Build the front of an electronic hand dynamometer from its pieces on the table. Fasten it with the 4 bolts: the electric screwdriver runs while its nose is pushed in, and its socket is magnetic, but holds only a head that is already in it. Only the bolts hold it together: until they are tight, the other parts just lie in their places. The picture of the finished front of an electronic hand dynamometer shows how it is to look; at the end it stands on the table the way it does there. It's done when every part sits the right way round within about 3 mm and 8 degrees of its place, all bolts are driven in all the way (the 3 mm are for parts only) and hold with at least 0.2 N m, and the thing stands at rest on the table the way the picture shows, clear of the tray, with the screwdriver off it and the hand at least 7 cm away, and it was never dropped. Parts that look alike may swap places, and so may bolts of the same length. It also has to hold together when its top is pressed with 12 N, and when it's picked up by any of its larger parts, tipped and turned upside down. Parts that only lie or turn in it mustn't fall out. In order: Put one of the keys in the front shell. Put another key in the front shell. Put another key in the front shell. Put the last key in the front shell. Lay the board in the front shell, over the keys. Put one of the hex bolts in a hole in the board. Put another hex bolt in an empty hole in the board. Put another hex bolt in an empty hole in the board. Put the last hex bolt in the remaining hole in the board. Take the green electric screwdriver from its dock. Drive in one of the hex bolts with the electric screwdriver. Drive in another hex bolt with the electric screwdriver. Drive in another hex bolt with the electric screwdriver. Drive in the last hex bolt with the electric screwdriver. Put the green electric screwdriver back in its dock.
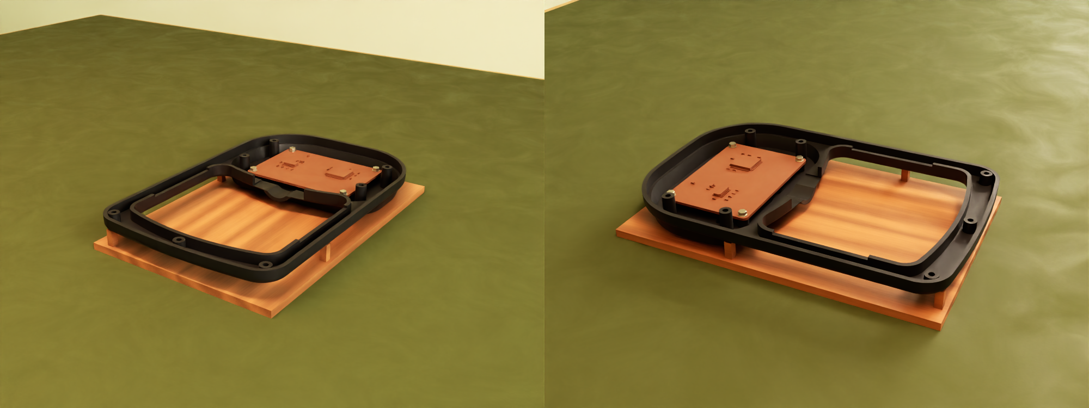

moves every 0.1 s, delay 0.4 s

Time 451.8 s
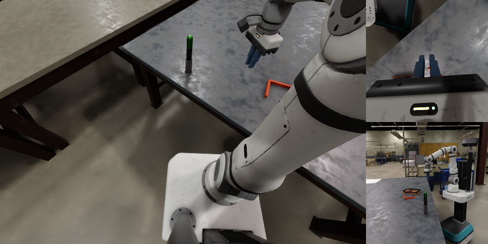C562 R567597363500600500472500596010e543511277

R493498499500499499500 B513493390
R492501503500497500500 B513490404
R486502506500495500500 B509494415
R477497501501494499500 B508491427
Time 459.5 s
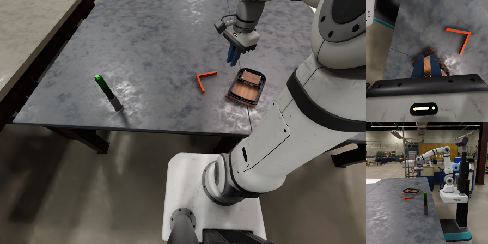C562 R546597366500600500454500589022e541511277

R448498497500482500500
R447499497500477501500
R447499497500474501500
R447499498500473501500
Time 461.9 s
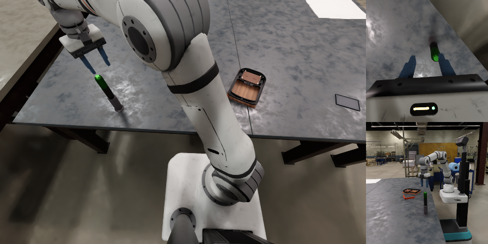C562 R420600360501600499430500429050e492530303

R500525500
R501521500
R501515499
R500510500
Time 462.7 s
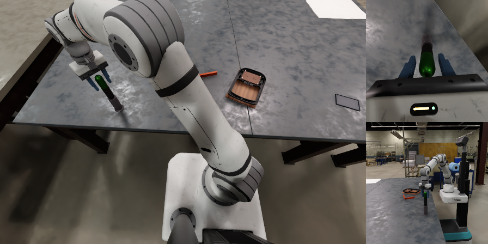C562 R416621360500600499431500428050e487535306

R500500500
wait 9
R500503500
R500506499
R500507499
R500505500
R500504500
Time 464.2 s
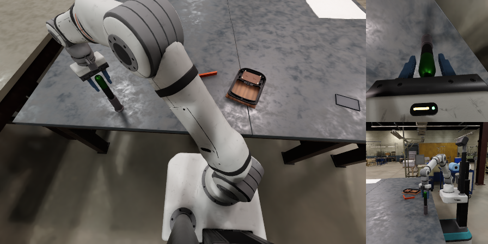C562 R416622360500600499431500428050e487536306

R500503500
R500502500
hold
R500501500500500500460
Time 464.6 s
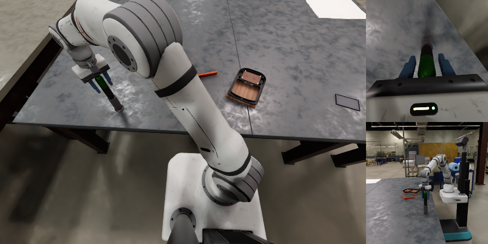C562 R416624360500600499431500428050e486536307

R500500500500500500460
R500500500500500500460
R500500500501500500460
R500500500501500500466
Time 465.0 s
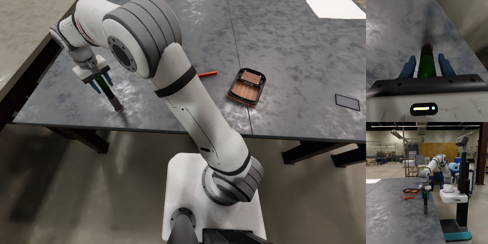C562 R416625360500600499431500428048e486536307

R500500500500500500500
hold
hold
hold
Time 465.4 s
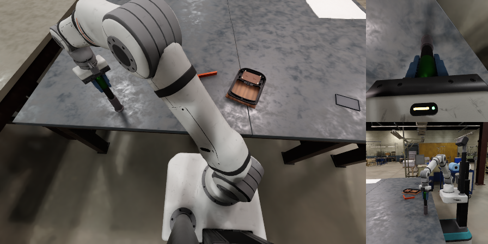C562 R416625360500600500431500428030e486536307

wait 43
R500499500
R500495499
R500488499
R500475499
R501463500
R501453500
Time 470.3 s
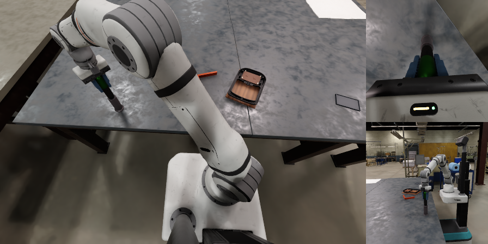C562 R416624360500600500431500428030e486536306

R501447500
R506446501
R515449503
R530462506
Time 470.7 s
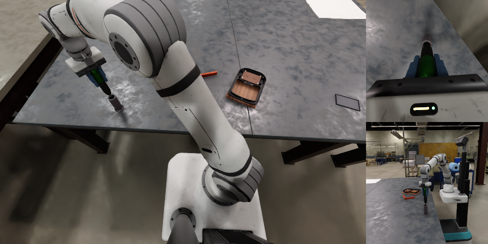C562 R416608360500600500431500428030e489533305

R544476509
R552488511
R555493511
R555497511
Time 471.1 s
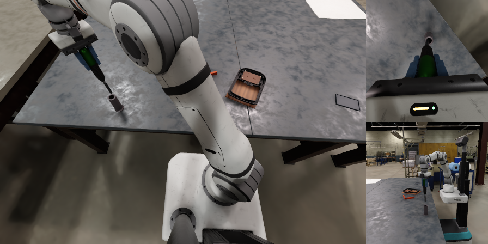C562 R422591361500600500431500428030e495528302

R555499512
R555500512
R555500511
R555500510
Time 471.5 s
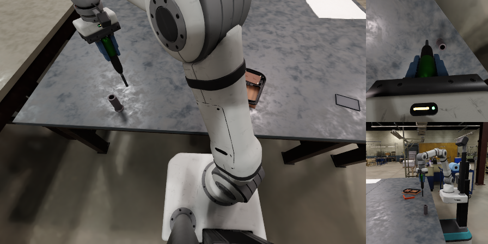C562 R444588366500600500431500428030e509521298

R555501511
R555502511
R555501511
R556501511
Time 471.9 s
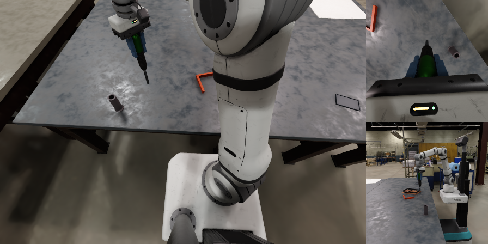C562 R468589370500600500431500428030e520516294

R556501512
R556501512
R555501512
R554502512
